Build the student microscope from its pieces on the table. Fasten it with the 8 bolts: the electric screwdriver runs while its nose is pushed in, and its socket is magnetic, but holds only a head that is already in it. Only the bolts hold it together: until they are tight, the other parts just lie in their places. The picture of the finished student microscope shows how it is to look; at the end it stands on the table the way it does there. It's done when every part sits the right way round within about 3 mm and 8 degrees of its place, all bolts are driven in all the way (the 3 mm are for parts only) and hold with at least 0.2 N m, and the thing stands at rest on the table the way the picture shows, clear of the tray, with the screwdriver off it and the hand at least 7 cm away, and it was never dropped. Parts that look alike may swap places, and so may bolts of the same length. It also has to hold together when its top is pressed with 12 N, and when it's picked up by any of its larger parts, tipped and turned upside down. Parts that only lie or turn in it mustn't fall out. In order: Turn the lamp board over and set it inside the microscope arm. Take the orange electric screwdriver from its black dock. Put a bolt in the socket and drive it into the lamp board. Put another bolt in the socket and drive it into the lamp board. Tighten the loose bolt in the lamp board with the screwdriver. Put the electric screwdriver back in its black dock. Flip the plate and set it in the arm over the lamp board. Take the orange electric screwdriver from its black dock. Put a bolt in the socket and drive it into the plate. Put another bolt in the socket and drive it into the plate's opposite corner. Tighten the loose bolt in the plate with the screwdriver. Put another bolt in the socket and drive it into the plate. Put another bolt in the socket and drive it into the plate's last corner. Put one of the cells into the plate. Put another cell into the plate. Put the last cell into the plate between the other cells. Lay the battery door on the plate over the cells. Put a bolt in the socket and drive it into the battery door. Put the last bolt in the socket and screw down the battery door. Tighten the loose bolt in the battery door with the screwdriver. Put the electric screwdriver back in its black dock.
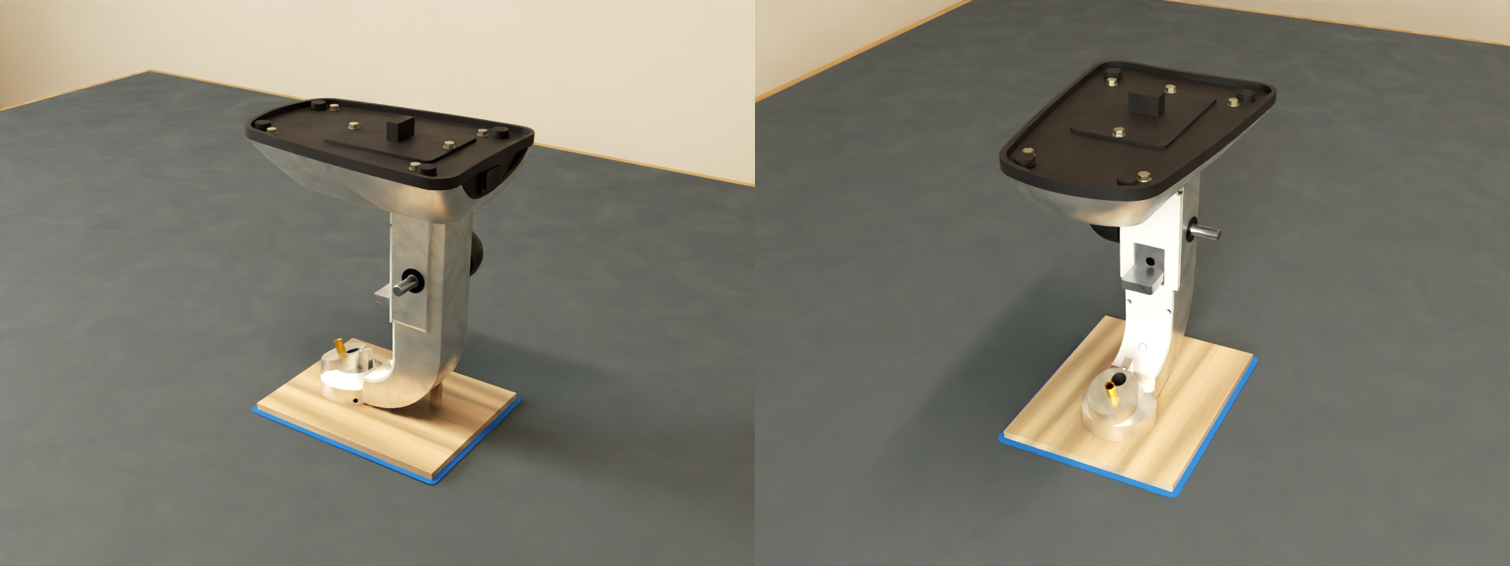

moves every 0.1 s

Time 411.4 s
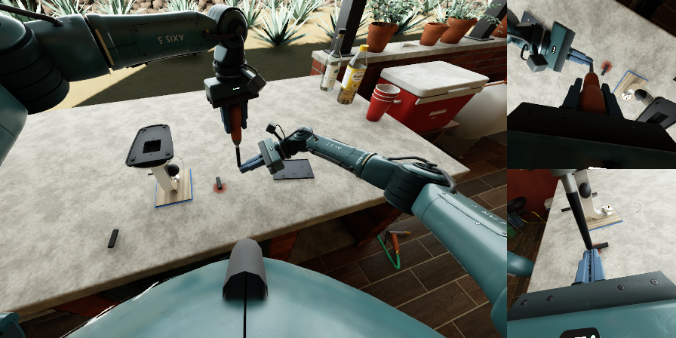C546 R488608353411540479477500597002e576567303 L487570353501600499412501452034e430515305

L499500499500492500500
L499500499500487500500
L500500499500486500500
L501500499500486500500
L501500500500485500500
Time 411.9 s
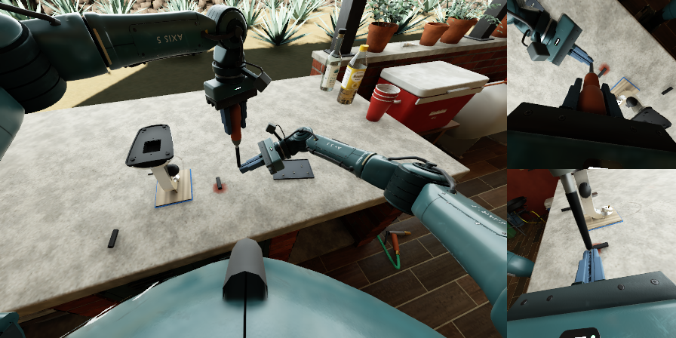C546 R488608353411540479477500597002e576567303 L487570353501600500425501434034e429515305

L501500500500485500500
L500500501500486500500
L499500500500486500500
L500499500500486501500
L500500500500485501500
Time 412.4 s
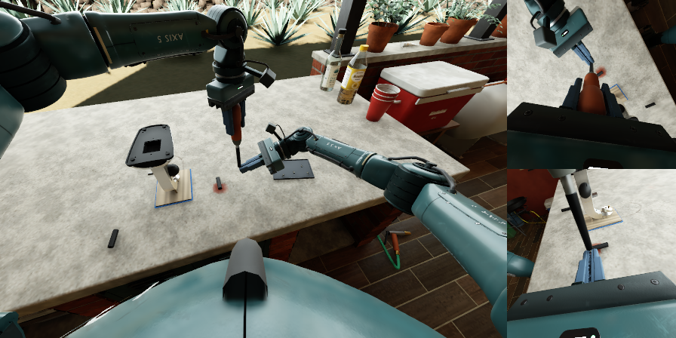C546 R488608353411540479477500597002e576567303 L487570353501600500445500417034e430514305

L499500499500485500500
L500500498501486500500
L501499500500486501500
R501500500 L501499501500486501500
L500499501500486500500
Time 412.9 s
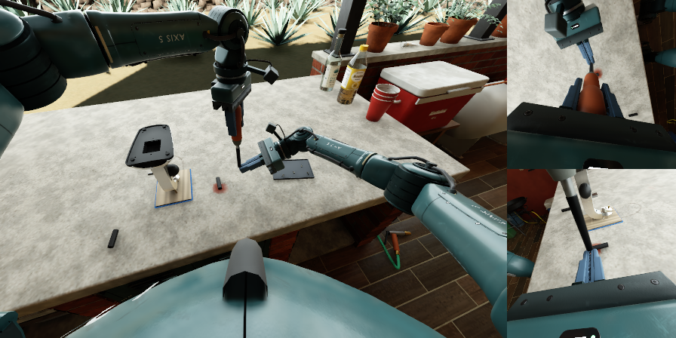C546 R488608353411540479477500597001e575567303 L487570353501600500468500405034e430514304

L499500500500486500500
L499500500500485500500
L499500500500485500500
L499500499501486500500
L500500499501486501500
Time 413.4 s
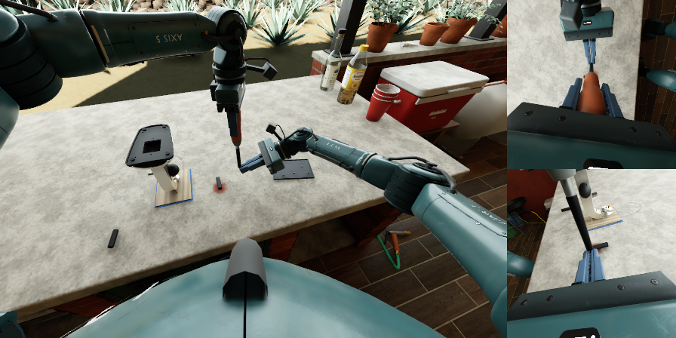C546 R488608353411540479477501597002e576567303 L487571353502600501494501400034e429513304

L500500500500486501500
L500500501500485501500
L499500501500486500500
L499499499501488500500
hold
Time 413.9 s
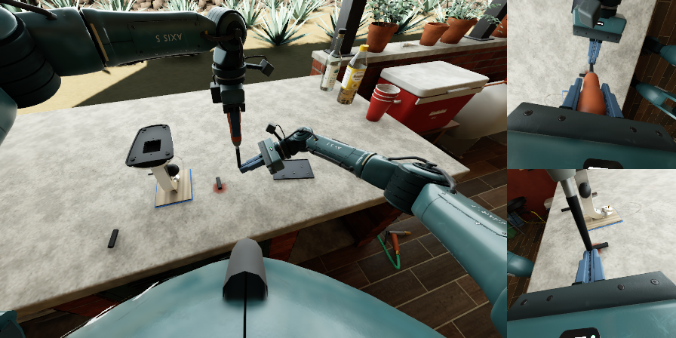C546 R488608353411540479477501597001e576567303 L487571353502600501518500402034e429512304

hold
L500500501500500501500
hold
hold
Le497524505
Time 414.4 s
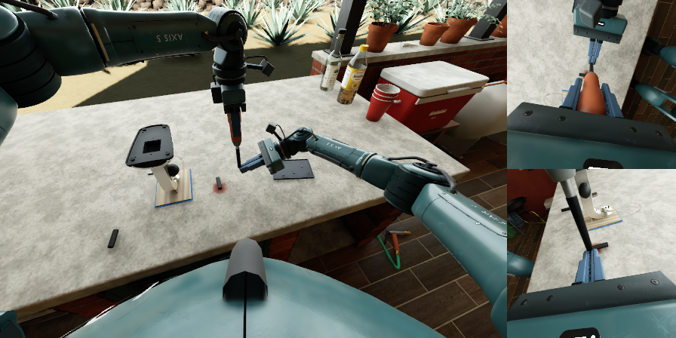C546 R488608353411540479477500597002e576567303 L487571353501600500518500402034e429512304

hold
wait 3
L500500500
hold
hold
hold
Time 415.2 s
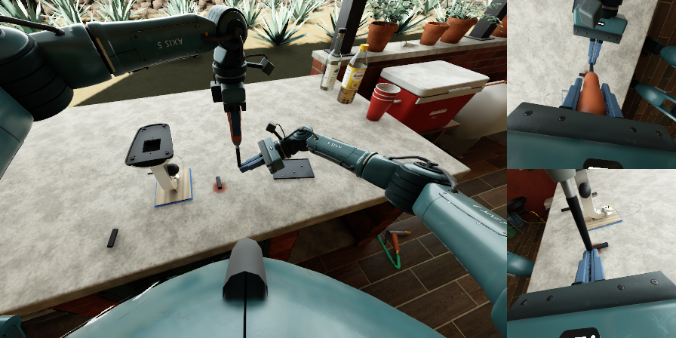C546 R488607353411540479477500597002e576567303 L487570353501600500518500402034e429518305

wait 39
R500500500500500500514
R500500500500500500508
hold
hold
hold
hold
R501500500 L500498500
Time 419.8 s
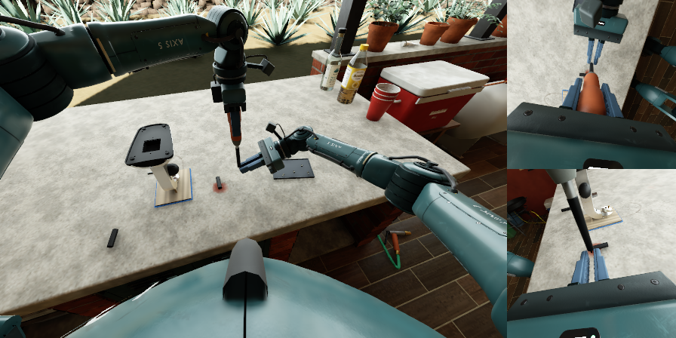C546 R488607353411540479477500597010e576566303 L487570353501600501518501402034e429518305

R502500500 L500496500
R505500501 L499494500
R510500502501499499500 L499490499500498500500
R516500504504499497500 L497485499500494500500
R523500507509498494500 L494481499499487500500
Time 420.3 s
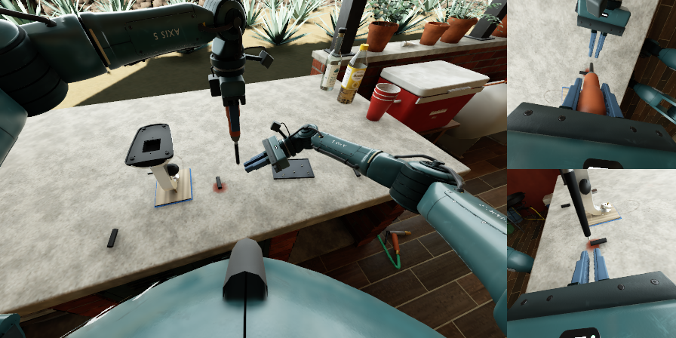C546 R492607354412542479476499597010e578566303 L486566353501600501521501402034e428516305

R530500510514496491500 L490480497499479500500
R536501514519492487500 L486479496500470500500
R539502516522489483500 L482479495500463500500
R540503517525487479500 L480481496499458500500
R540502518526485477500 L478484495499455500500
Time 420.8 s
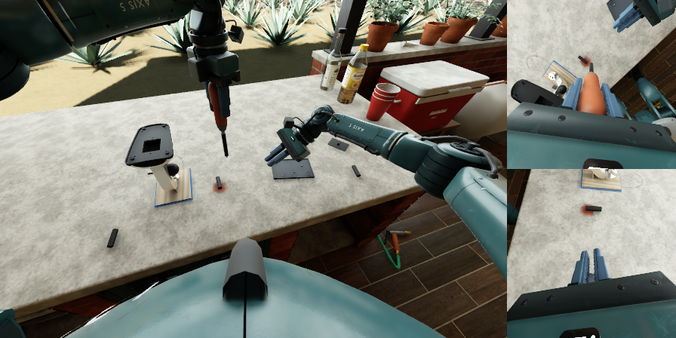C546 R513609362431572488455471585010e585556304 L478556351501600500576499435034e423510302

R541502519525483476500 L478484494499454500500
R541502519523481476500e503473505 L479483494500453501500
R541503519521480475500 L479483493500454501500
R541504519519479474500 L479484494500454501500
R537507517517478473500 L477485496499454500500
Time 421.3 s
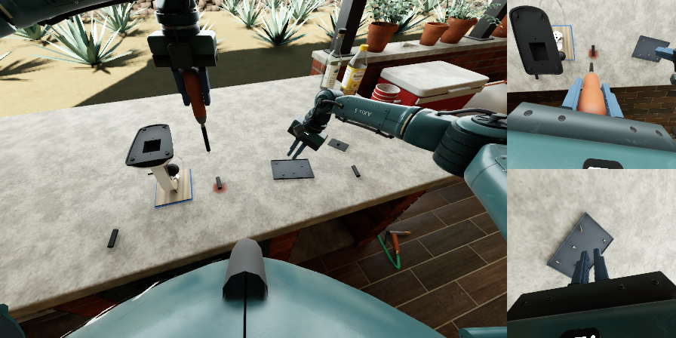C546 R534611372471596504417473549010e587544306 L467548347500600500599500512034e414505297

R532510515514479474500 L477485497499454500500
R526515512511482477500 L476484495500453500500e486487487
R519519508508486482500 L479483495500454501500
R511520504505489487500 L479482495500454501500
R506518501503493491500 L477483494500454500500
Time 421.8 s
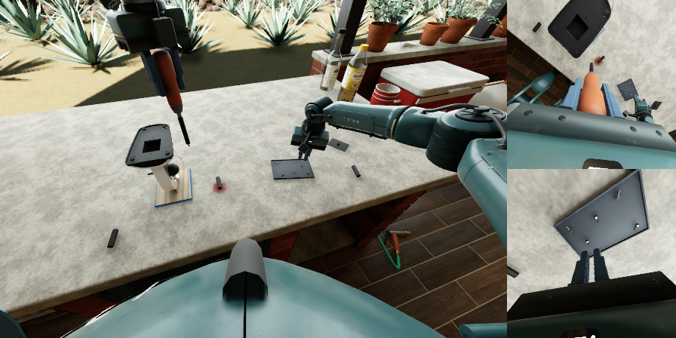C546 R544619377501599515402498521010e583542308 L455540345500600499558501581034e407499290

R502512500 L476483494500454500500
R501507499 L477484494500455500500
R501504500500500500500 L482487495500458501500e492489488
L484491497499464501500
L486494498499471500500
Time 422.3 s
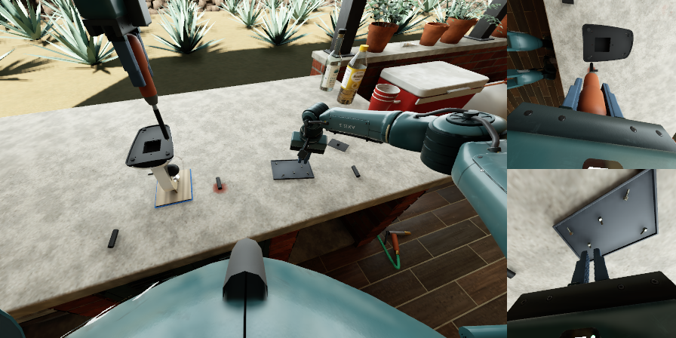C546 R545622377503599517402500520010e582544308 L445534343500600499488501599034e402495284

L489497498500479500500
L495501499500488501500
R500499499 L499502499500495501500
hold
hold
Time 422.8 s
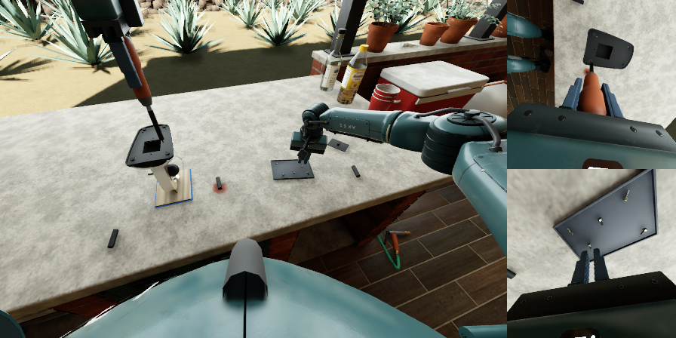C546 R545622376503599517402500520010e582544308 L443535342500600499473501596034e400494282

hold
hold
hold
hold
hold
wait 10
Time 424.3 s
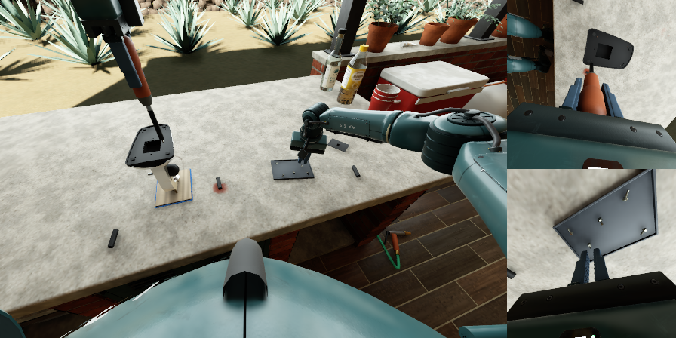C546 R545622376503599517402500520010e582544308 L443535342500600499473501596034e400494282

hold
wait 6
L500501500
L500503500
L500505500
L500505500
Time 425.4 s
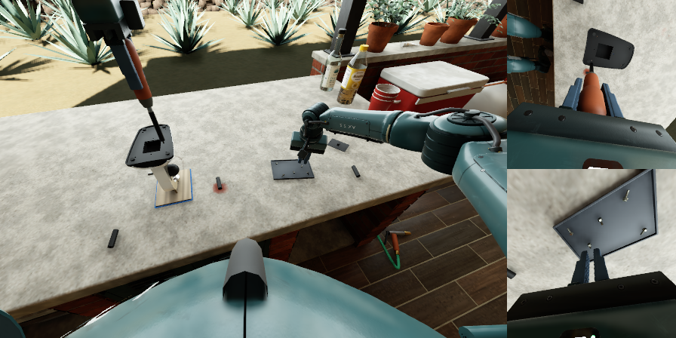C546 R545622376503599517402500520010e582544308 L443536342500600499473501596034e400495283

L499505500
L499505500
L499505500
L499505500
L499505500
